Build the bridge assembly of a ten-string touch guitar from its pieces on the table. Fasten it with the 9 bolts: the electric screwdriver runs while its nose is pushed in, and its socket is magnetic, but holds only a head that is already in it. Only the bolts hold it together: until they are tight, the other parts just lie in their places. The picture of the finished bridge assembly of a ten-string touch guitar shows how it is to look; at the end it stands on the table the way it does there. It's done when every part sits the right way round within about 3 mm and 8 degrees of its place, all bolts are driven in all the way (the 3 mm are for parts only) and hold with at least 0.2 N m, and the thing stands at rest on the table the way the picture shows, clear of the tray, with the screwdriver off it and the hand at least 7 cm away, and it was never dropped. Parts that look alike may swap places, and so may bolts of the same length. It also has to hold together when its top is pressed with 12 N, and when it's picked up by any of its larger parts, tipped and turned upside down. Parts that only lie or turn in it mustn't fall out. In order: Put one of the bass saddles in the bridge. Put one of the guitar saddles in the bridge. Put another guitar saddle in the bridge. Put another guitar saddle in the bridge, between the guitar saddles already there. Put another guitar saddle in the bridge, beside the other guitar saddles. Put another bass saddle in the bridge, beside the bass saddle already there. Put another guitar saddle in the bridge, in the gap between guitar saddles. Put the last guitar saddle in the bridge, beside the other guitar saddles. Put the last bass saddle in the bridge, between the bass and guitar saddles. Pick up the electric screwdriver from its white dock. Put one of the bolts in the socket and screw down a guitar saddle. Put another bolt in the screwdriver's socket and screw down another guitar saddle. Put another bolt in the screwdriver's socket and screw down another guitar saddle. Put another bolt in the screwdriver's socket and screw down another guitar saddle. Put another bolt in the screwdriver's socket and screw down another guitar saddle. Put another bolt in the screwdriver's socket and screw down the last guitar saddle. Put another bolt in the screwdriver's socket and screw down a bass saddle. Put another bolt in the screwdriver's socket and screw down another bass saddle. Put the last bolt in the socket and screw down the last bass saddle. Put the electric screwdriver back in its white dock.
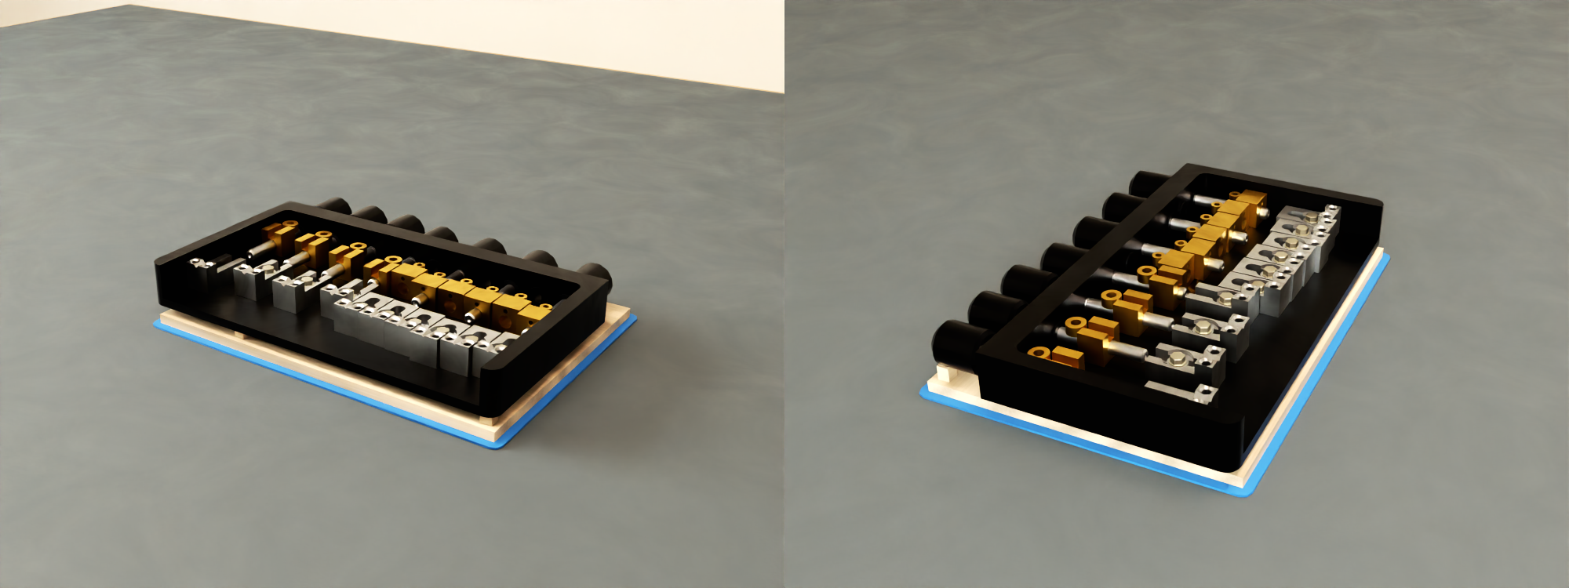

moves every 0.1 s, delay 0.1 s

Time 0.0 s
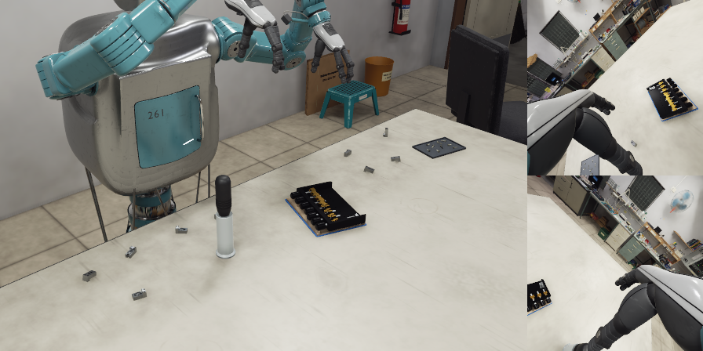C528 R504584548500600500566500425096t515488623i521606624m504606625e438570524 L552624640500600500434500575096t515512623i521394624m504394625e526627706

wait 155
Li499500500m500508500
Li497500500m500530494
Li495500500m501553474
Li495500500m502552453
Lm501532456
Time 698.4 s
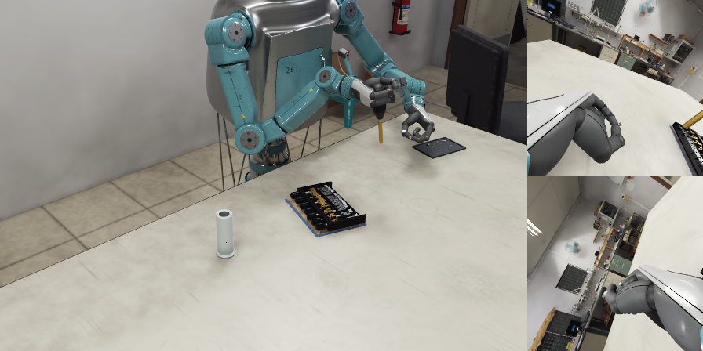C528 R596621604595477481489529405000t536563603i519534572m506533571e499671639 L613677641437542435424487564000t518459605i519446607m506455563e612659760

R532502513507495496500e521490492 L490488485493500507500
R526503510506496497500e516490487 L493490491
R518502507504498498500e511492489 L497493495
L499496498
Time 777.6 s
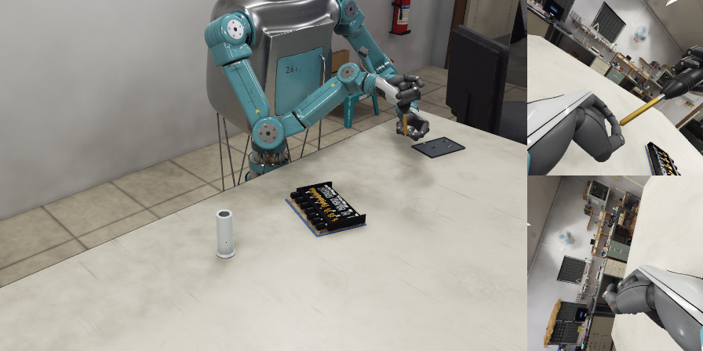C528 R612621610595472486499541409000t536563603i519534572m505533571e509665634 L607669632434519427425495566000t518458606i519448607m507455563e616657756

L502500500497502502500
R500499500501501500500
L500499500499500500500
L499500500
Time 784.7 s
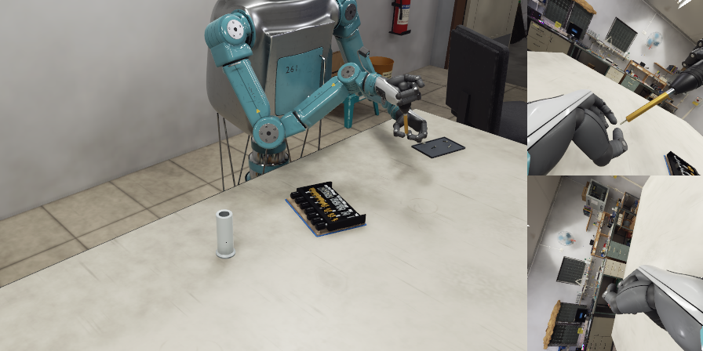C528 R612621610595472485498541409000t536563603i520534572m506533571e510665634 L609672634452530417413498549003t518466606i518440608m506456574e597669756

hold
Rm500511486
hold
hold
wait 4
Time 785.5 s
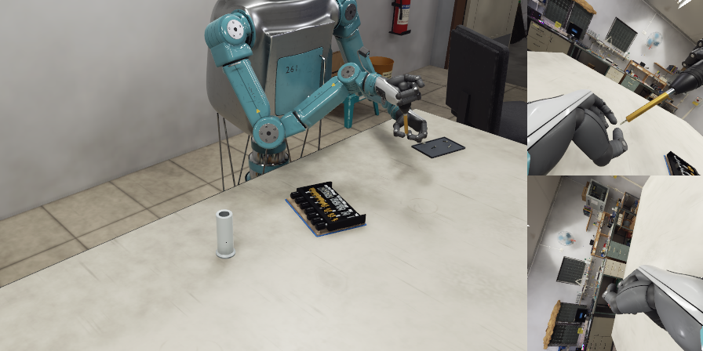C528 R612621610595472485498541409000t536563603i520534572m505533571e510665634 L609672634452530417413498549003t518466606i518440608m506456574e597669756

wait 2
L500501500
R500499500 L501504502
R498498499500500501500i502510484 L500506501502501499500
R491496495498501502500 L496506492507506496500
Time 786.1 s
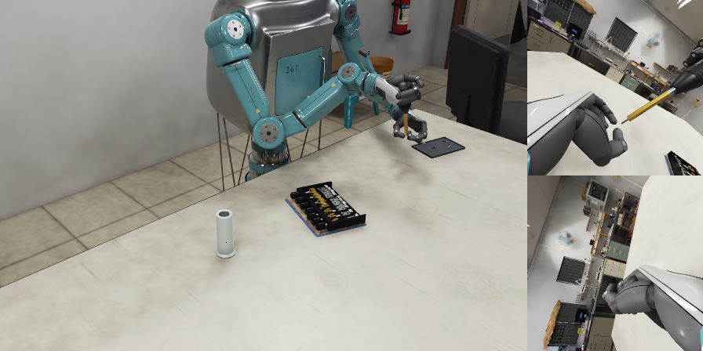C528 R612621610595472485498541409000t536563603i520534572m505533571e510665634 L610673634452530417413498550003t518466606i518440608m506456574e597669756

R483494489496502503500e489500488 L493503481513512492500
R475494483494503505500 L490499473517516488500
R470493480493504506500 L488496470518517485500
R467495479492505506500e475501481 L487495469517518484500
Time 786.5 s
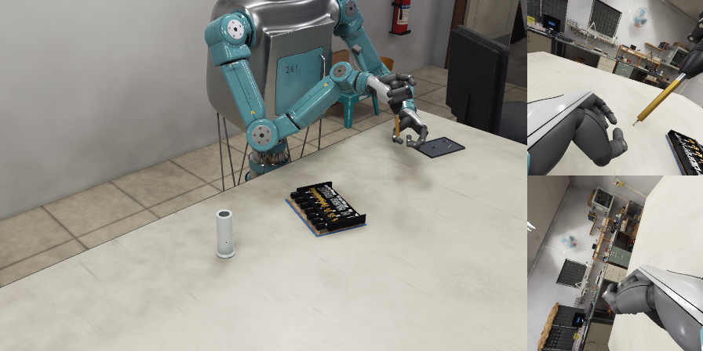C528 R604619605596475484493535406000t536563603i519534572m505533571e505666630 L606675626444551435423498564003t518466606i518440608m506456574e609664747

R466498478492505507500 L486495468517518483500
R465501478492505507500 L485496468515518482500
R465504478492505506500e468505497 L484497468514518481500
R467508480492505506500 L483498468513518480500
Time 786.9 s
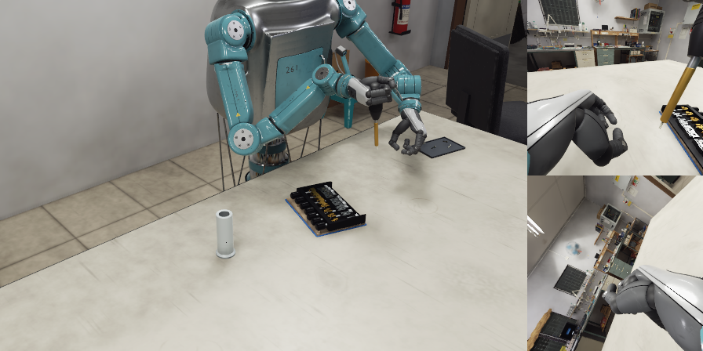C528 R589619595596482479483522404000t536563603i519534572m505533571e493666623 L600674614448577464442499582003t518466606i518440608m506456574e620655725

R469512481492506507500 L483499469511518479500
R471518482491506507500 L483502470509518478500
R473523484491505506500e461498499 L483505471508518478500
R477528487492504506500 L483508472507518477500
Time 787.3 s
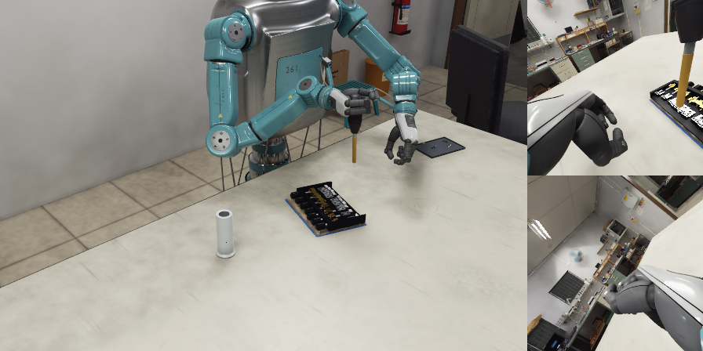C528 R576626587596488474474508404000t536563603i519534572m505533571e478668623 L594675602469594490466499594003t518466606i518440608m506456574e619645702

R480529488494504505500e473505517 L484511474505517478500
R486525492495504504500 L488511480503514482500
R491518496496503503500e491507518 L492509487501509488500
R496509498 L496505493500505494500
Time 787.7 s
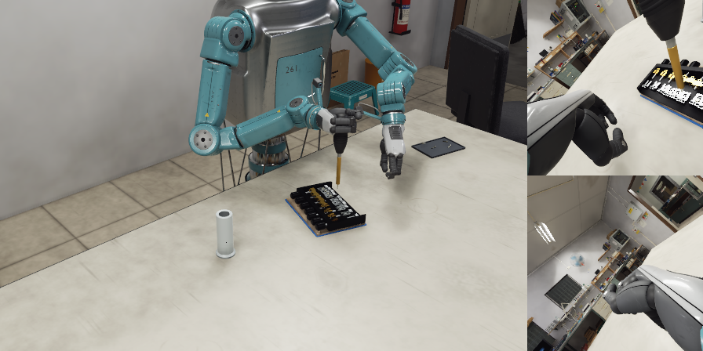C528 R568637583595491469469497405000t536563603i519534572m505533571e466669628 L589680592496600501488499599003t518466606i518440608m506456574e610637686

hold
hold
hold
hold
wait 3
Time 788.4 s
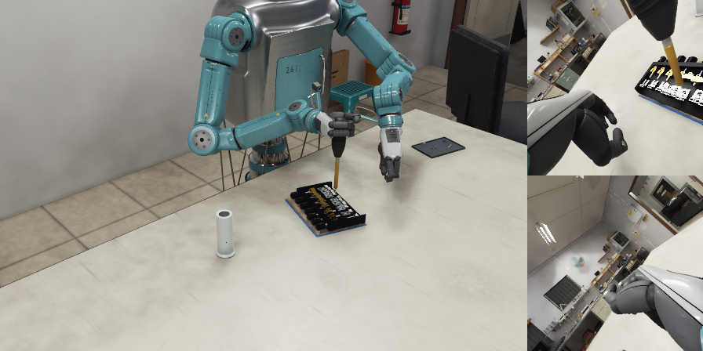C528 R568638583595491469468496405000t536563603i519534572m505533571e465670631 L589681591500600501491499600003t518466606i518440608m506456574e609636684

hold
hold
hold
hold
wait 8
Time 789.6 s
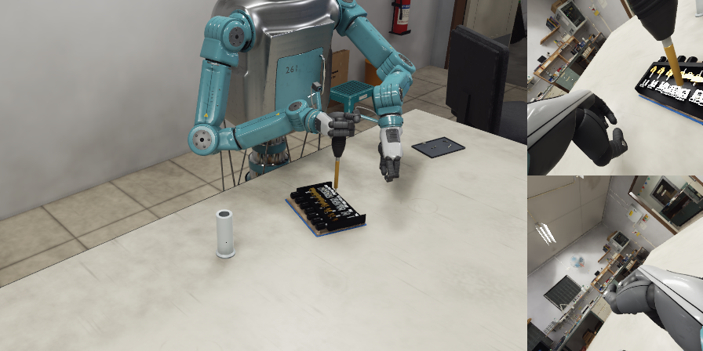C528 R568638583595491469468496405000t536563603i519534572m505533571e465670631 L589681591499600501491499600003t518466606i518440608m506456574e609636684

hold
hold
Rm501511486
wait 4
Rm500511486
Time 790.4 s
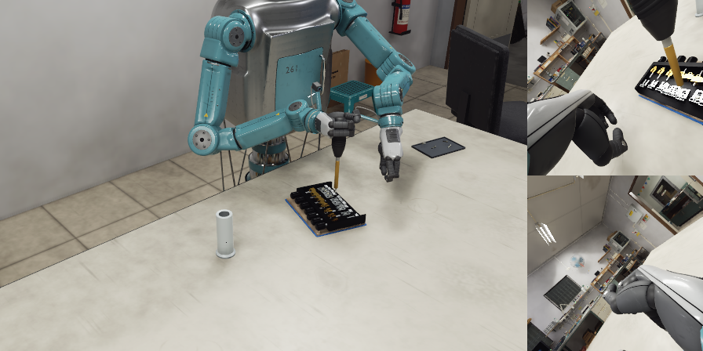C528 R568638583595491469468496405000t536563603i519534572m506533571e465670631 L589681591499600501491499600003t518466606i518440608m506456574e609636684

hold
hold
hold
hold
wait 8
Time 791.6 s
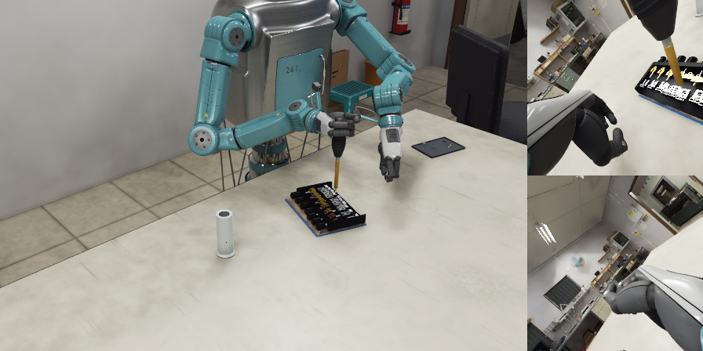C528 R568638583595491469468496405000t536563603i519534572m506533571e465670631 L589681591499600501491499600003t518466606i518440608m506456574e609636684

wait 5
Rm500511486
hold
hold
Ri502510485
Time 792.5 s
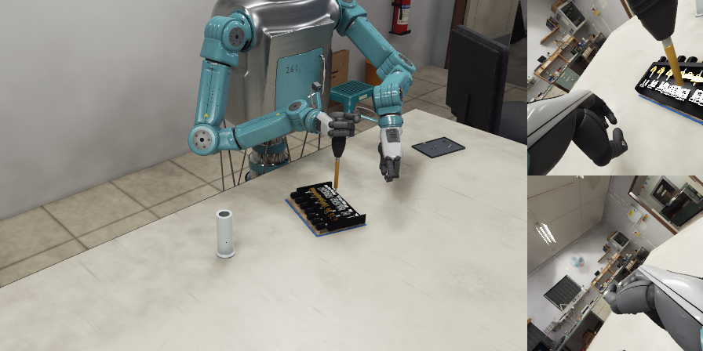C528 R568638583595491469468496405000t536563603i519534572m505533571e465670631 L589681591499600501491499600003t518466606i518440608m506456574e609636684

hold
hold
hold
hold
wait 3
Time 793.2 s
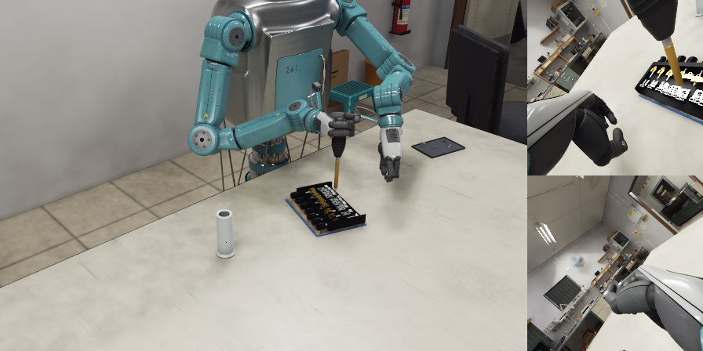C528 R568638583595491469468496405000t536563603i519534572m505533571e465670631 L589681591499600501491499600003t518466606i518440608m506456574e609636684

hold
hold
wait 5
R500500500 L502490503500499500500
R500501500 L505478507500498500500
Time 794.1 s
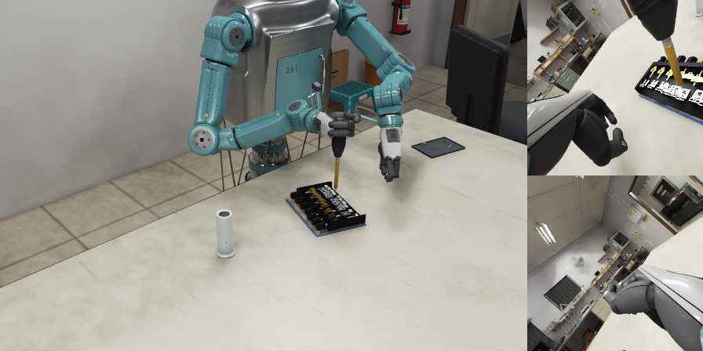C528 R568638583595491469468496405000t536563603i519534572m505533571e465670631 L589680591499600501491499600003t518466606i518440608m506456574e609636684

R501503500 L508465512500497501500
R501503500 L510456515500496501500e520484508
R501503500 L514452518499495501500
R500503500e502503508 L516454521500496502500
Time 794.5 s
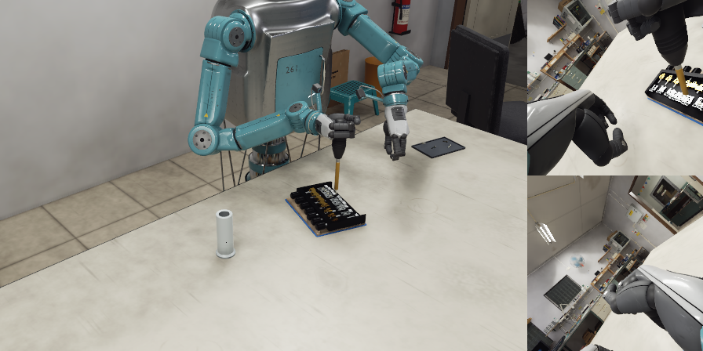C528 R568639582595491469468496405000t536563603i519534572m505533571e465670631 L592664596498600500486500599003t518466606i518440608m506456574e615632686

R500503500i503510484 L518456524500496502500
R500503500e503504510 L520457525500496502500
R501503500 L522460528500496502500
R501502500 L524463531500495501500
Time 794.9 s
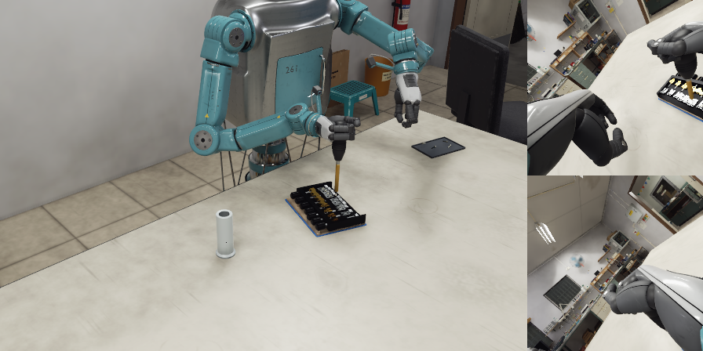C528 R568641582595491469468496405000t536563603i520534572m505533571e465672634 L600646607496600499480501598003t518466606i518440608m506456574e624625692

R500501500 L525468535500495501500
R500502500 L525474537500496502500
L527481539500496502500
L530487541500496502500e519495538
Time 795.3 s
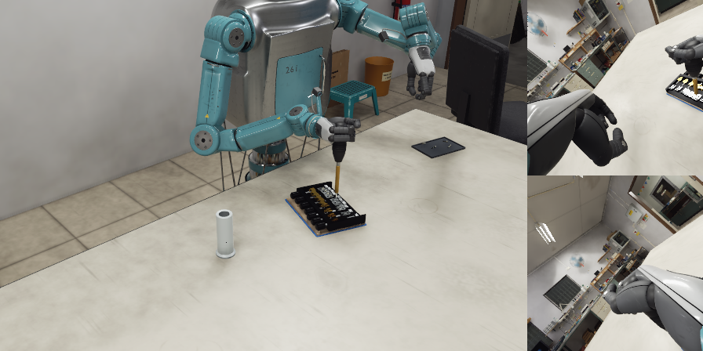C528 R568642582595491469468496405000t536563603i520534572m505533571e466672636 L611633621494600497473501596003t518466606i518440608m506456574e632621702

R500500501 L531494543500496501500
L531500545500496501500
L531508544500496502500
R500500500i502510484 L531515541500495502500
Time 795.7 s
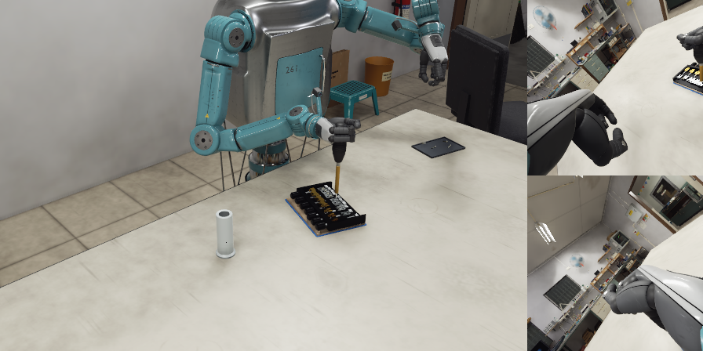C528 R568642582595491469468496405000t536563603i520534572m505533571e466672636 L624632640492600495467502595003t518466606i518440608m506456574e640621721

L530523538500495502500
L527527536500496501500
R500500500 L525533534500496501500
L523538531499496501500
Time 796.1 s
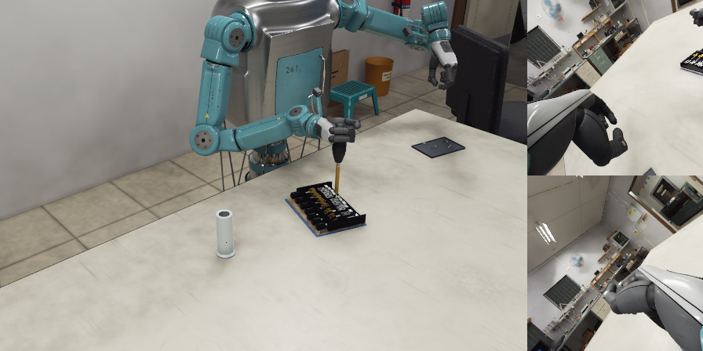C528 R568642582595491469468496405000t536563603i520534572m505533571e466672636 L636642656491599494461502592003t518466606i518440608m506456574e640624743

L520541528499496501500
R499500500 L518542526499496501500
L518544524499495502500
R500500500 L518546523499495502500
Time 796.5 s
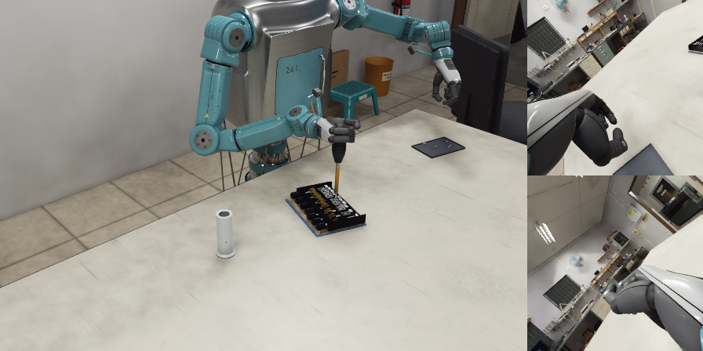C528 R568642582595491469468496405000t536563603i520534572m505533571e465672636 L644659667489599492456502590003t518466606i518440608m506456574e636625763

L516548521499496501500
L514549519499496501500e493499514
R500500500 L512549517499495501500
L511549517499495501500
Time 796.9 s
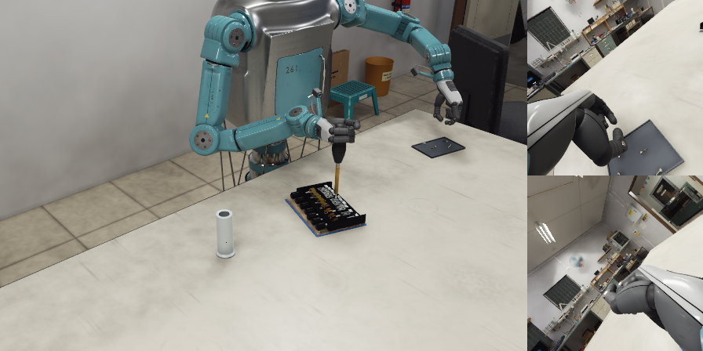C528 R568643582595491469468496405000t536563603i520534572m505533571e465672636 L651680676487599490450502586003t518466606i518440608m506456574e632624772

L508542514
R501500501 L505531510500498500500
L503517506500498500500
L501506502
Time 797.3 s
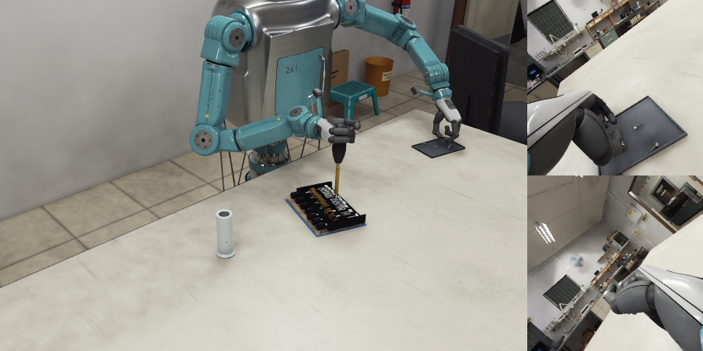C528 R568643582595491469468496405000t536563603i520534572m505533571e465672636 L654696681487598489446502584003t518466606i518440608m506456574e630627774

hold
hold
hold
hold
hold
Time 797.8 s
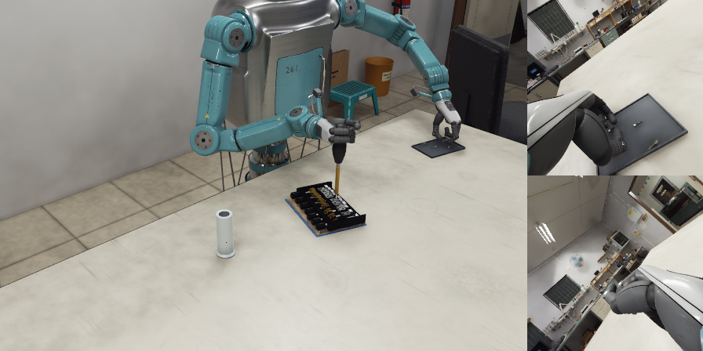C528 R568643582595491469468496405000t536563603i520534572m505533571e466672636 L654696681487598488445502584003t518466606i518440608m506456574e630628774

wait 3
R499500500
R499502500501501501500
R499503500
R501504500e502502508
hold
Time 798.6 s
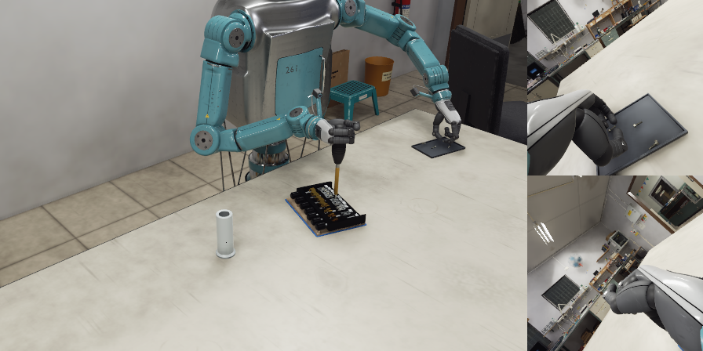C528 R568644582594492468468497405000t536563603i520534572m505533571e466672637 L654696681487598488445502584003t518466606i518440608m506456574e630628774

hold
hold
hold
hold
hold
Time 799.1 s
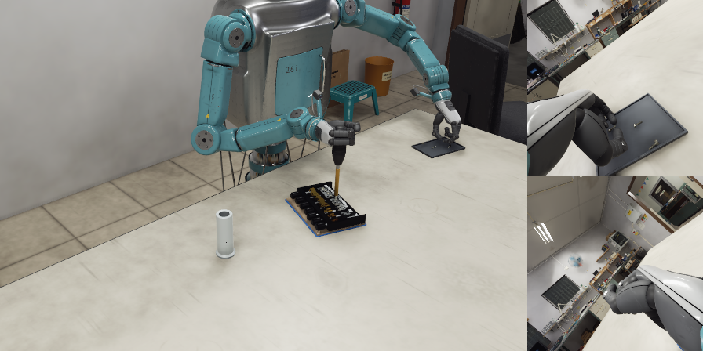C528 R568644582594492468468497405000t536563603i520534572m505533571e466673639 L654696681487598488445502584003t518466606i518440608m506456574e629628774

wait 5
R499501500
hold
hold
hold
hold
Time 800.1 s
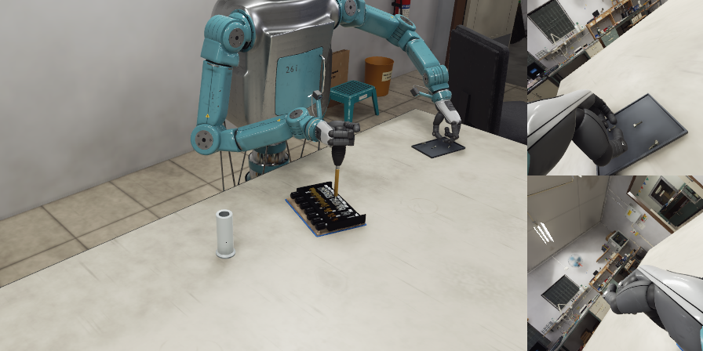C528 R568645582594492468468496405000t536563603i520534572m505533571e466673639 L654696681487598488445502584003t518466606i518440608m506456574e629628774

hold
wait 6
R500501500
R499503500e501503508
R499504500
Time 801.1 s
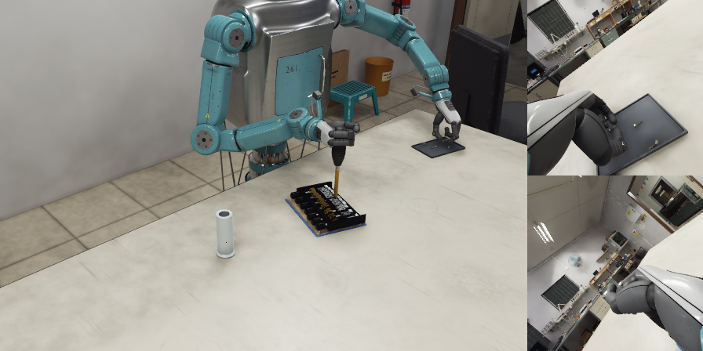C528 R568645582594492468468496405000t536563603i520534572m505533571e466673639 L654696681487598488445502584003t518466606i518440608m506456574e629628774

R500504500e503503511
hold
hold
R500501500500500500500
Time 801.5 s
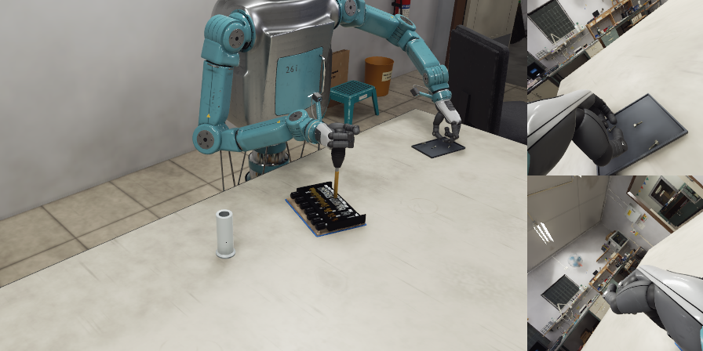C528 R568646582594492468468496405000t536563603i520534572m505533571e467674643 L654696681487598488445503584003t518466606i518440608m506456574e629628774

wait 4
Ri501510485
hold
hold
hold
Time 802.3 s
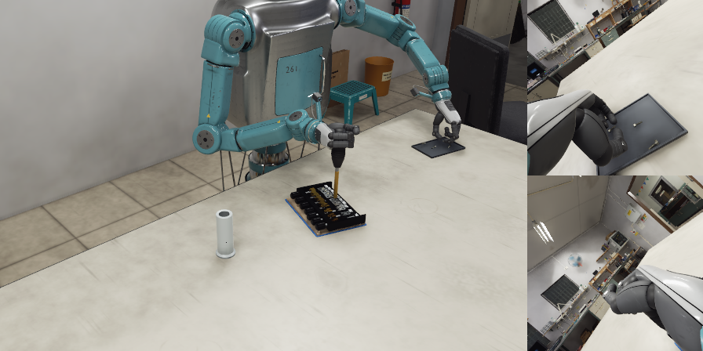C528 R568646582594492468468496405000t536563603i519535572m505533571e467674643 L654696681487598488445503584003t518466606i518440608m506456574e629628774

R500499500
R499498500
R498497501i502510485
R498498503
R498499503
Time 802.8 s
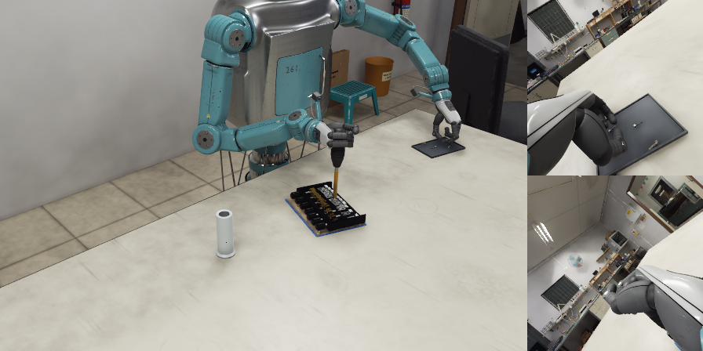C528 R567646582594492468467497405000t536563603i519535572m505534571e467674643 L654696681487598488445502584003t518466606i518440608m506456574e629628774

R498499503
R498499501
R499501501i503510484
R500502500
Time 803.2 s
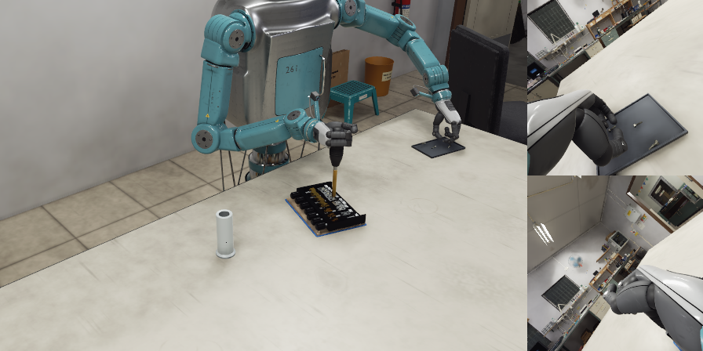C528 R567646583594491468468496405000t536563603i519535572m505533571e466674644 L654696681487598488445502584003t518466606i518440608m506456574e629628774

R500503500
R500502500
R500502500
hold
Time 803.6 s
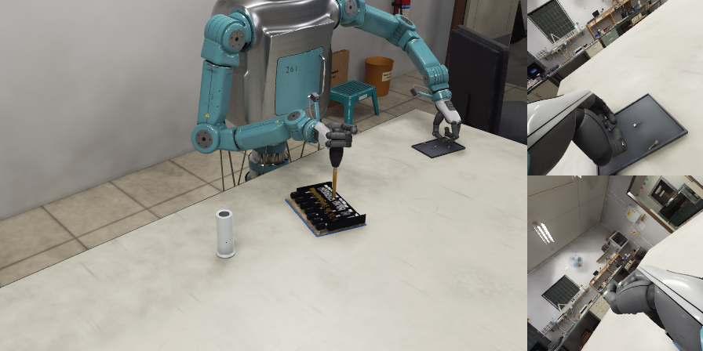C528 R567646583594492468468496405000t536563603i520534572m505533571e466674645 L654696681487598488445503584003t518466606i518440608m506456574e629628774

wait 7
R499500500
R499499500
R499498500
hold
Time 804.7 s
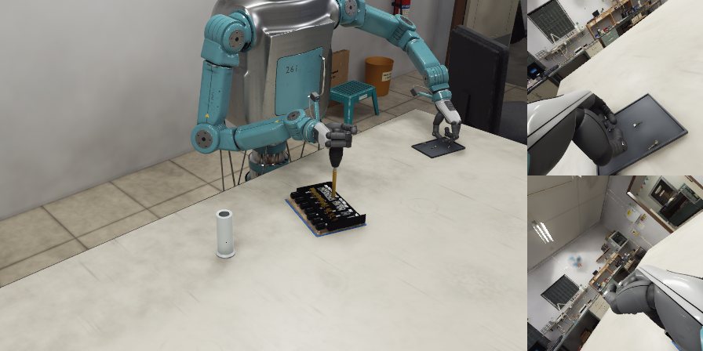C528 R567646583594492468468497405000t536563603i520534572m505533571e466674645 L654696681487598488445502584003t518466606i518440608m506456574e629628774

R500500501
R500502501
R500502500
hold
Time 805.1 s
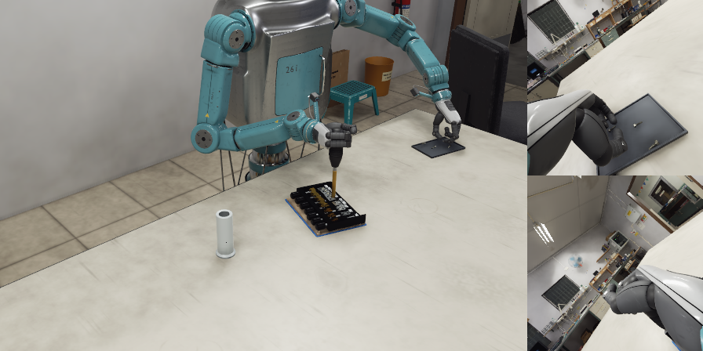C528 R566646584594491468468496405000t536563603i520534572m505533571e466674645 L654696681487598488445503584003t518466606i518440608m506456574e629628774

Ri502510484
hold
hold
hold
hold
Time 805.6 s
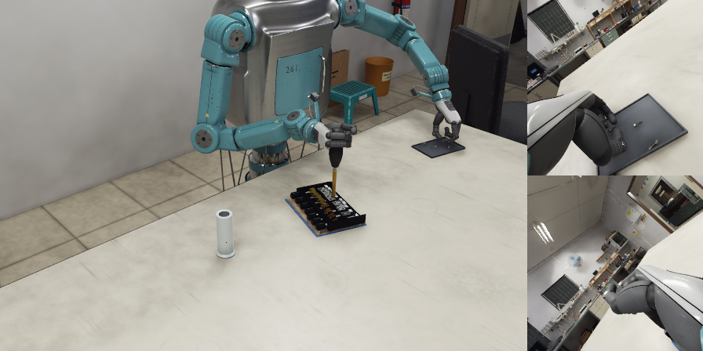C528 R567646584594492468468496405000t536563603i520534572m506533571e466674645 L654696681487598488445503584003t518466606i518440608m506456574e629628774

hold
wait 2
R500502500e499500499
R500503500
R500504500
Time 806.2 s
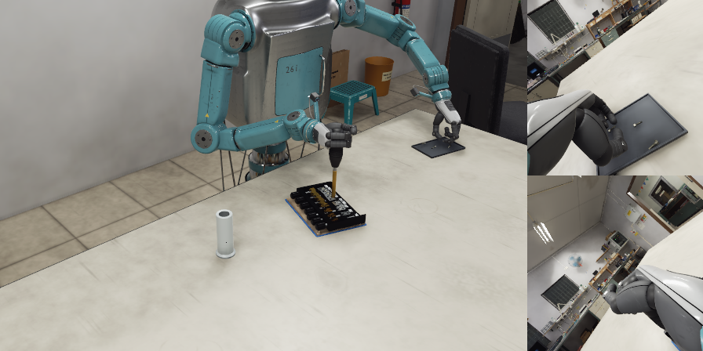C528 R567647584594492468468496405000t536563603i520534572m506533571e466674645 L654696681487598488445503584003t518466606i518440608m506456574e629628774

R500504500e502501508
R500504500
hold
hold
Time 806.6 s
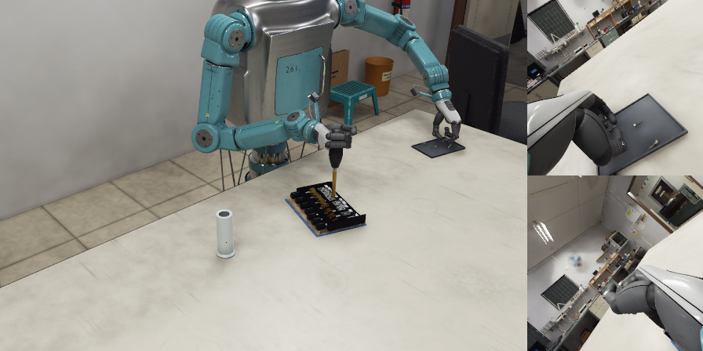C528 R567647584594492468468496405000t536563603i520534572m506533571e466674646 L654696681487598488445503584003t518466606i518440608m506456574e629628774

hold
hold
hold
R500500500
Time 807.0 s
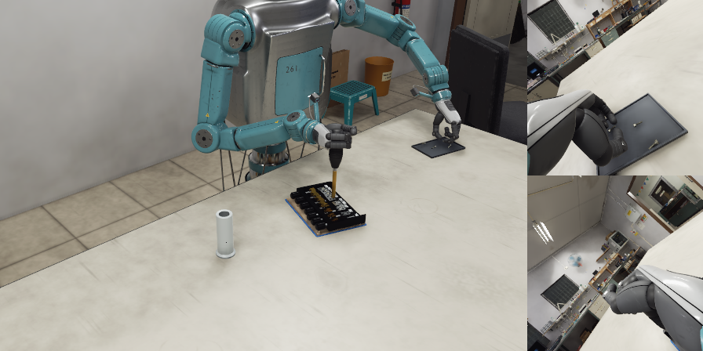C528 R567647584594492468468496405000t536563603i520534572m506534571e466674646 L654696681487598488445503584003t518466606i518440608m506456574e629628774

R500498500e503502507
hold
hold
hold
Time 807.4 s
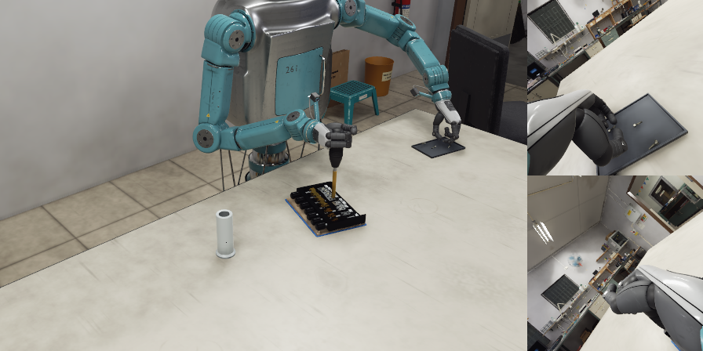C528 R567647584594492468468496405000t536563603i520534572m506534571e467675648 L654696681487598488445502584003t518466606i518440608m506456574e629628774

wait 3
R500501499
R500503499
R500504499
R500505500
